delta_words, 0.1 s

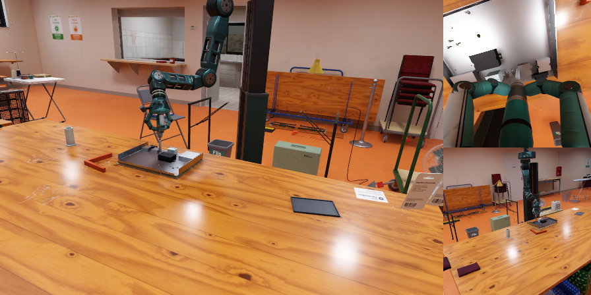R -268 374 1226, 0 100 -1, -37 1 93, 24, tips 0 -21 135, 18 10 134, -17 10 133. Base. Camera 494, 2 34 94, 100 -5 0

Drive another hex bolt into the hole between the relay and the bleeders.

R down 1 tipaway 0 close 15t500511493i487490490m514490488 B500500500
